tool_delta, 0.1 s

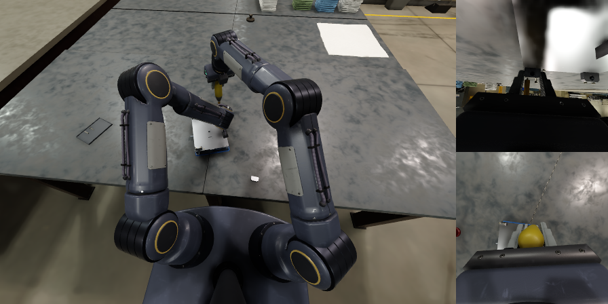R -46 478 625, -16 91 37, 92 0 39, 34. L -51 635 613, -15 64 75, -98 0 -19, 32. Base. Camera 692, 0 86 51, 100 0 0

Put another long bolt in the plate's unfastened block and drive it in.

R497500508500500500466 L500501501500500500489
